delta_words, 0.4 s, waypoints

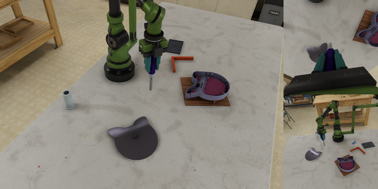R 48 556 719, 0 100 0, 91 0 41, 28. Camera 811, 1 70 71, 100 -1 0

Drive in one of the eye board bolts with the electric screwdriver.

R right 124 down 7 away 104 ccw 22 close 28
